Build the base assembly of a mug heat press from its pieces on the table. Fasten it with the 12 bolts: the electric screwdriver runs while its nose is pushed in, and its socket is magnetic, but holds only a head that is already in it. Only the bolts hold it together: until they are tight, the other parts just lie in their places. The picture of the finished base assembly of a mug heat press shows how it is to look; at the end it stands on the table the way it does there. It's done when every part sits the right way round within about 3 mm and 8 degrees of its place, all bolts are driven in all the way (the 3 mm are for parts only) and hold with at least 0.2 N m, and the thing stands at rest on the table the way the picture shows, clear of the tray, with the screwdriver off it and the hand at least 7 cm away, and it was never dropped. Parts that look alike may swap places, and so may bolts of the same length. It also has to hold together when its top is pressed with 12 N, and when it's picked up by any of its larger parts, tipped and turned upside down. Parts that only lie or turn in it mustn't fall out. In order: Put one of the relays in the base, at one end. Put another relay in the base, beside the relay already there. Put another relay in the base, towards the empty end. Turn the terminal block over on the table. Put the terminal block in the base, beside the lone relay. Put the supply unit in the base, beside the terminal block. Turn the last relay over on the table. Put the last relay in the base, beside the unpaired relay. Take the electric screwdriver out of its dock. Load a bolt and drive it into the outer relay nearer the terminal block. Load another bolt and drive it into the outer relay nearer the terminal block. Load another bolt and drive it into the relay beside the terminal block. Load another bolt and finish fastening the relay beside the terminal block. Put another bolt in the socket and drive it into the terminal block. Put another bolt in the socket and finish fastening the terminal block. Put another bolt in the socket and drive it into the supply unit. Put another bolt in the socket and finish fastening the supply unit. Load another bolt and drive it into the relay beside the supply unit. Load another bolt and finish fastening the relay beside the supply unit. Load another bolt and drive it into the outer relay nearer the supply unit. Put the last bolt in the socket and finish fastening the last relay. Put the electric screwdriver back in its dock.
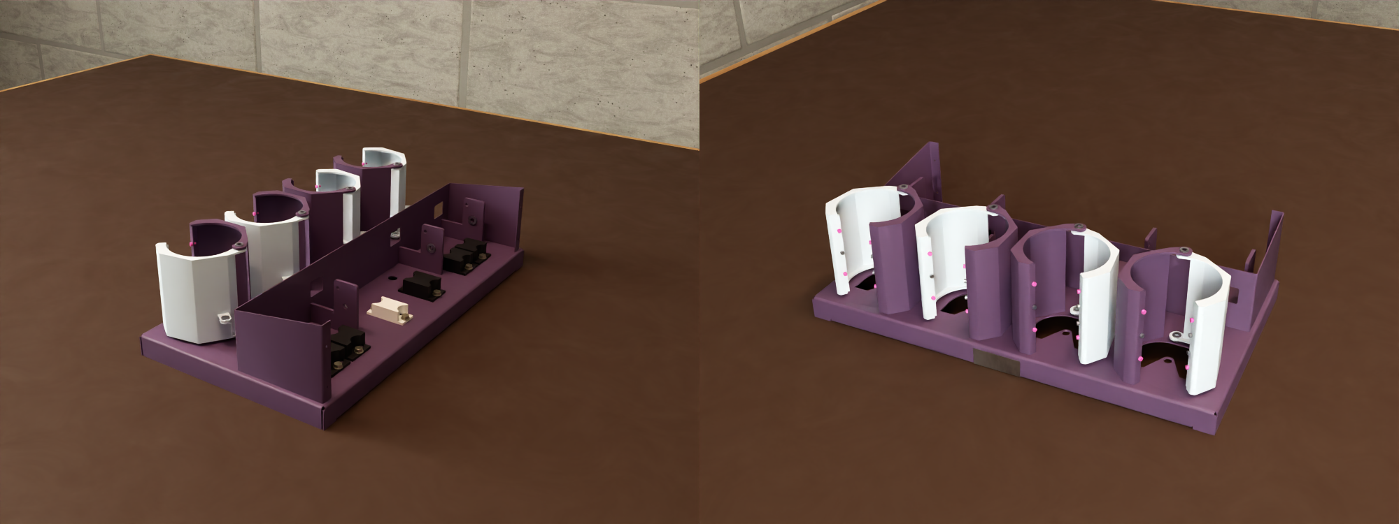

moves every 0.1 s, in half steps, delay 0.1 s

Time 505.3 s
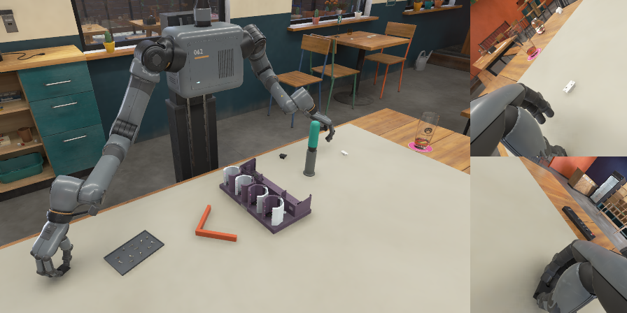C531 R375678400500600500460500408014t516529623i525560623m506560625r487541558e396629511 L596669573500600499400500493046t517485623i526422625m506422625r487460567e533611653

Rr500501499
Rr500501499
Rr500501499
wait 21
R497506499
hold
R497504499
R497502499
hold
R500498500
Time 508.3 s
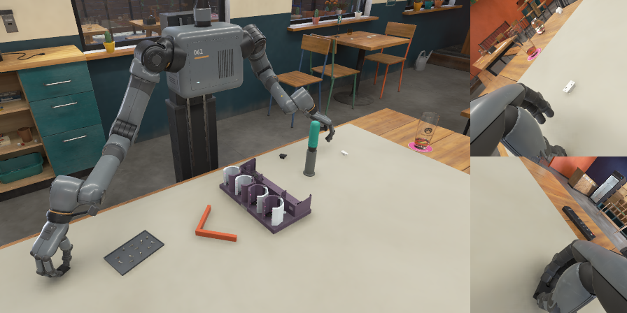C531 R375678400500600501460501408014t516529623i525560623m506560625r486543556e396629511 L596669572500600499400500493046t517485623i526422625m506422625r487460567e533611653

R500494500
R499486498498498501500i500498500
R500474500498496501500
R503464501500492500500
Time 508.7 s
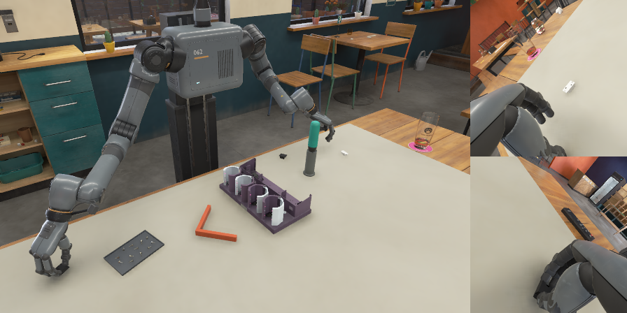C531 R375675400500600500462500408014t516530623i525560624m506561625r486543556e395629512 L596669572500600500400500493046t517485623i526422625m506422625r487460567e533611653

R509454497500488500500
R517448494500484500500
R529444492500478500500
R544444491502474499500
